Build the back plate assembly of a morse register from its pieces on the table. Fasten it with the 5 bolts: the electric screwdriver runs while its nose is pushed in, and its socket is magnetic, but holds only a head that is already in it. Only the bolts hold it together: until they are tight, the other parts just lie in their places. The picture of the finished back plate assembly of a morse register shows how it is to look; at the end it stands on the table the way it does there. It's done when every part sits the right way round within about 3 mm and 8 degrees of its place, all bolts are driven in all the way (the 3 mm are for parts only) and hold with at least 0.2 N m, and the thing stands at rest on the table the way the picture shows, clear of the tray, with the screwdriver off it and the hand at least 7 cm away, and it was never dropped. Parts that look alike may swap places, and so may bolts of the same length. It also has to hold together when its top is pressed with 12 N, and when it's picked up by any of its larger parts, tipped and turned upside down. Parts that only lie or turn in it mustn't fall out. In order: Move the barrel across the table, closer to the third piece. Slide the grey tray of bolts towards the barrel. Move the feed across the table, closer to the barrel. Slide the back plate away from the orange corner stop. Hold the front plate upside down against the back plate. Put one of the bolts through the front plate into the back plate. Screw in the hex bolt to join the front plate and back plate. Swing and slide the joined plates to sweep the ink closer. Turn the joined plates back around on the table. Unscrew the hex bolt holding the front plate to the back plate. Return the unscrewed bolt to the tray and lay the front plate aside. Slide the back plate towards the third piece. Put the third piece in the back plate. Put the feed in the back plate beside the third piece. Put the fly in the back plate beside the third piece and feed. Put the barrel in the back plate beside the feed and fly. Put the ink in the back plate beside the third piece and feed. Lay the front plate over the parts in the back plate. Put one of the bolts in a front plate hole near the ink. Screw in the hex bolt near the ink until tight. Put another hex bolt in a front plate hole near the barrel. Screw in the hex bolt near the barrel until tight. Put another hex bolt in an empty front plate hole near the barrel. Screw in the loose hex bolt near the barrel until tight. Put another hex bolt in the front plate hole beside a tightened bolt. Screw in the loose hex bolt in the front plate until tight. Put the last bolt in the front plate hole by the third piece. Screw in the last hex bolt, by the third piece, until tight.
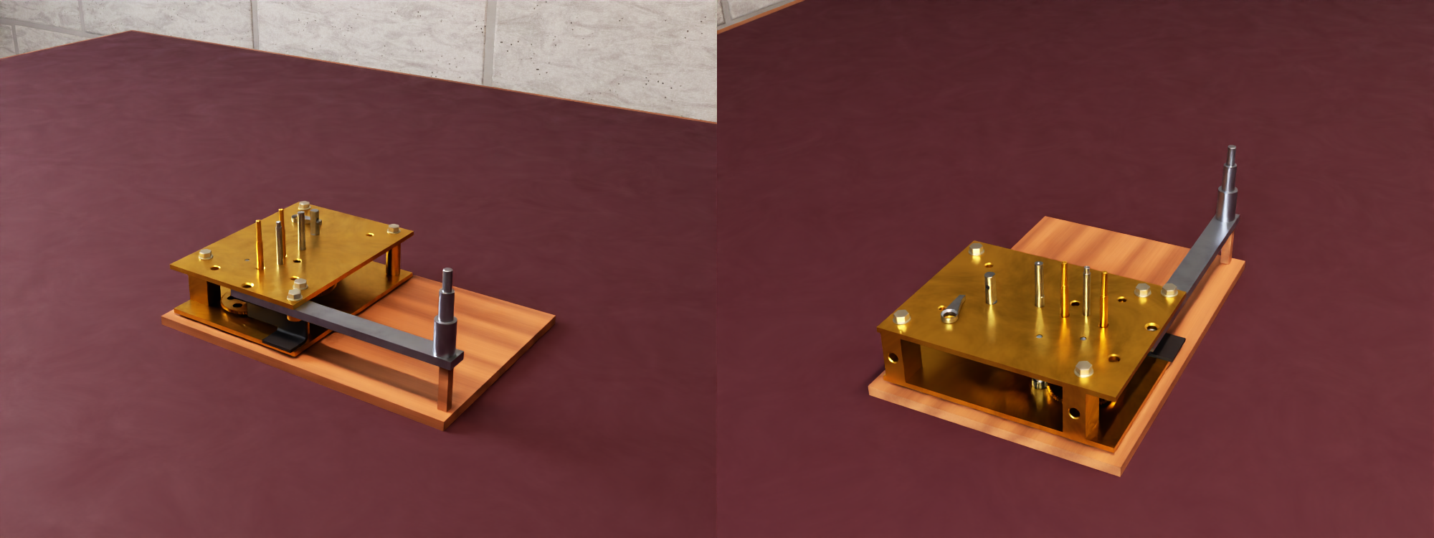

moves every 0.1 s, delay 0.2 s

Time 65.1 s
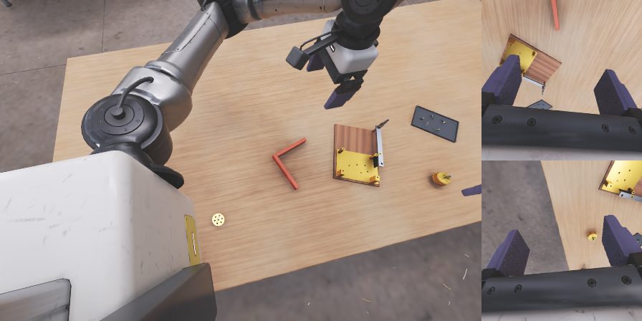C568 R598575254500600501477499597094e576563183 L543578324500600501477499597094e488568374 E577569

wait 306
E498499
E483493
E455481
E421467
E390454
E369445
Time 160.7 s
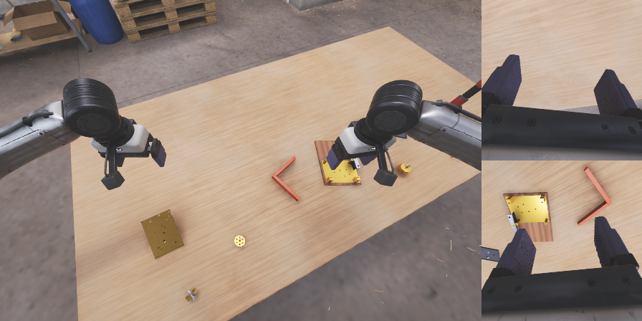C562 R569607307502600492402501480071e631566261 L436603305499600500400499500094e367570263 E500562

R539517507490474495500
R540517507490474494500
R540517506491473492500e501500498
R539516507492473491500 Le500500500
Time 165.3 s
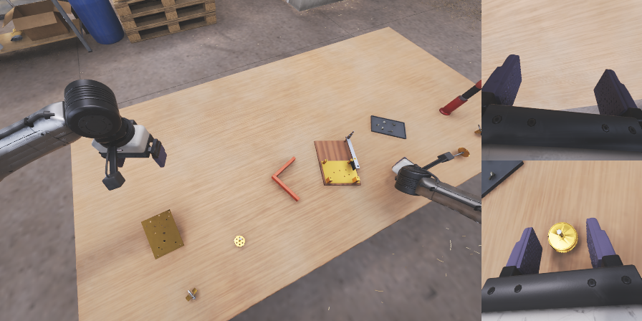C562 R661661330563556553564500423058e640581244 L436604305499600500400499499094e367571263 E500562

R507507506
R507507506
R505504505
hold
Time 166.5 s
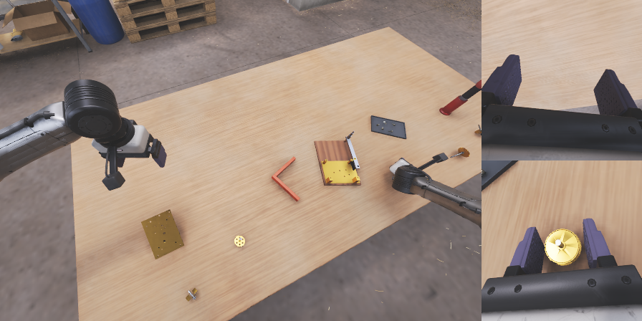C562 R664666333563556553564500423051e637585248 L436604305499600500400499500094e367571263 E500562

hold
hold
hold
hold
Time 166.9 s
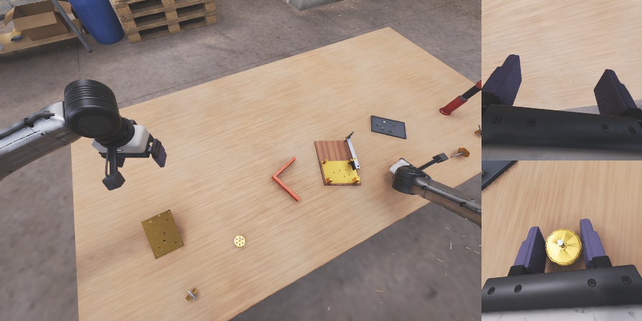C562 R664666333563556553564500423044e637585248 L436604305499600500400499500094e367571263 E500562

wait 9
R499497500
R498489500
R496480500
R495474499500498500500
R492471499500496500500e509482488
R490467500500494500500
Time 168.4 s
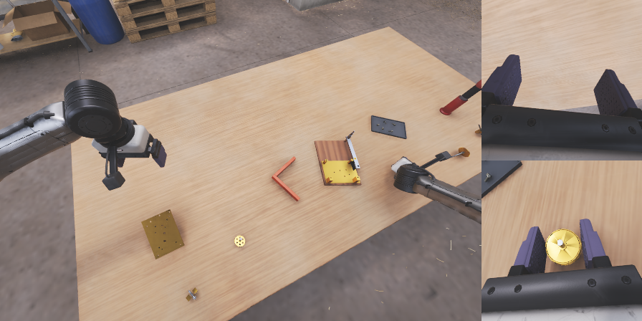C562 R663662333563556553564500423044e639583246 L436604305499600500400499500094e367571263 E500562

R484468501500492500500
R475476501500491500500
R466487501500491500500
R460495501500491500500
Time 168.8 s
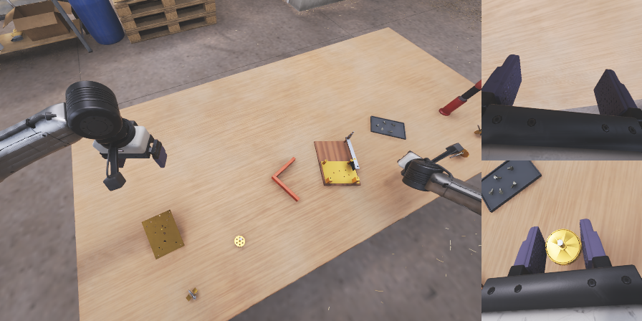C562 R658649332559556558571500429044e643576240 L436605305499600500400499499094e367571262 E500562

R457499501500491500500
R456500501500491500500
R456500500500491500500
R455501500500491500500e496500510
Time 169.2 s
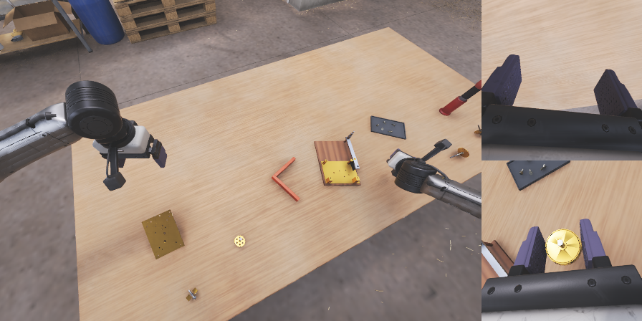C562 R642646332550556566579500439044e644575238 L436605305499600500400499499094e367571262 E500562

R455501500500491500500
R454500501500491500500
R455500501500491500500
R455500500500491500500
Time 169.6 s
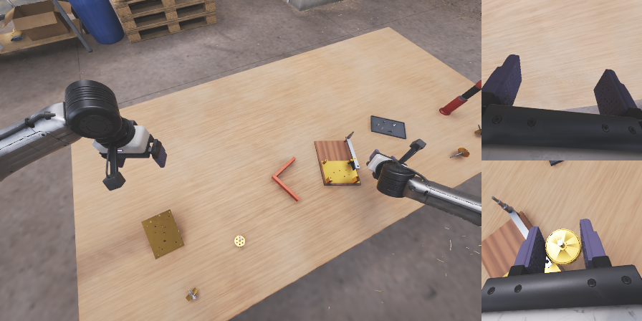C562 R623645332541556572587500450044e642575242 L436604305499600500400499500094e367571263 E500562

R455500500500491500500e492502517
R456500500500491500500
R456499500500491500500
R455500500500491500500
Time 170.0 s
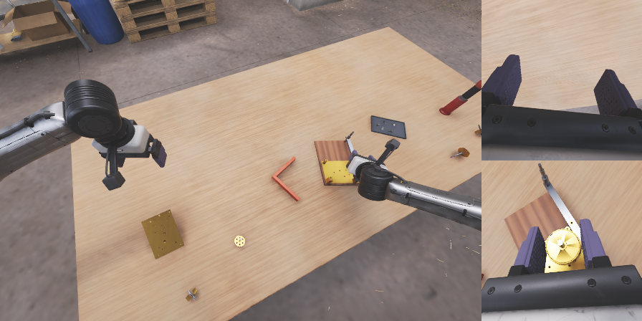C562 R603645332531556577593500462044e639576249 L436603305499600500400499500094e367570263 E500562

R454502500500491500500
R454502500500491500500
R455501499500491501500
R456500499500491501500e483503521
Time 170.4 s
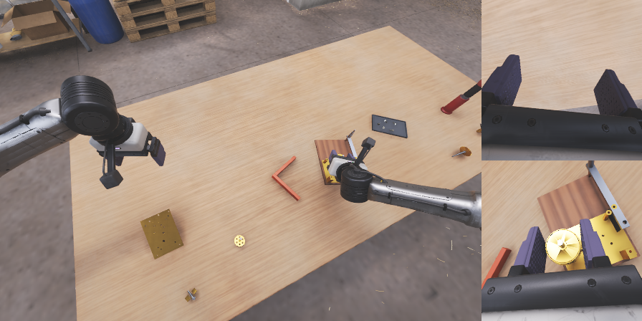C562 R584644332521556580597499475044e634577256 L436602305499600500400499500094e367570263 E500562

R457500500500491500500
R456500500500491500500
R454500499500491500500
R455500498500491500500
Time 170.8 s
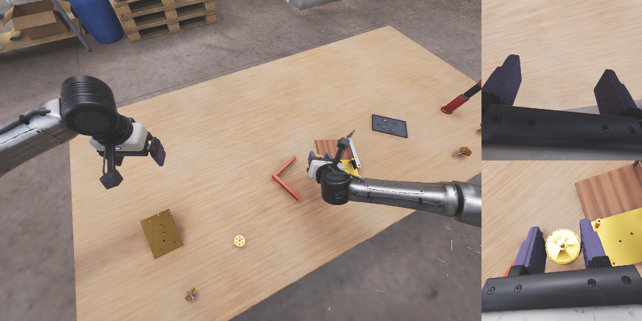C562 R565644332510556582599500488044e626579265 L436602305499600500400499500094e367570263 E500562

R456499498500491500500
R456499499500491500500e475502520
R455498499500491500500
R453498499500491500500
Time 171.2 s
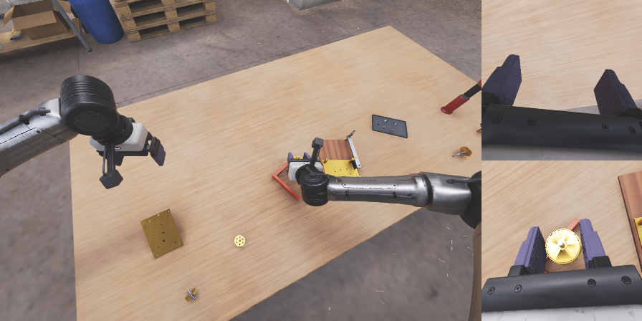C562 R546644331499556583600500501044e617582274 L436602305499600500400499499094e367570263 E500562

R454500498500491500500
R455501499500491501500
R458504499500492501500
R464509499500493500500
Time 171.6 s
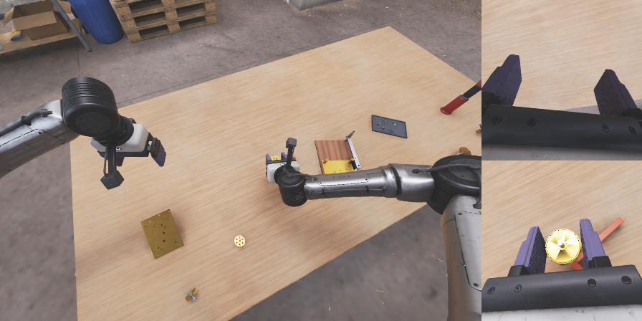C562 R526644331488556582599499514044e605584282 L436603305499600500400499500094e367570263 E500562

R472515499500495500500e476509508
R480520499500497500500
R485524499500498500500
R489530498
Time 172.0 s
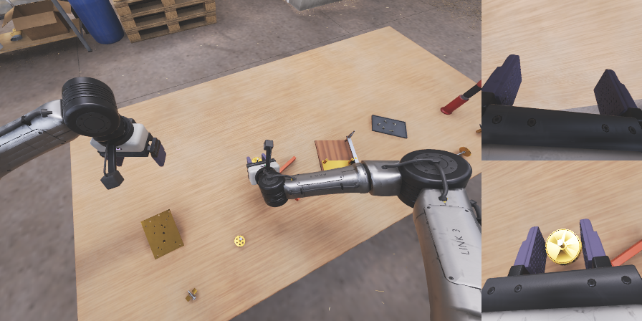C562 R510649330480556580597500524044e594588287 L436603305499600500400499499094e367570263 E500562

R491529499
R493524499
R495515500
R498507500
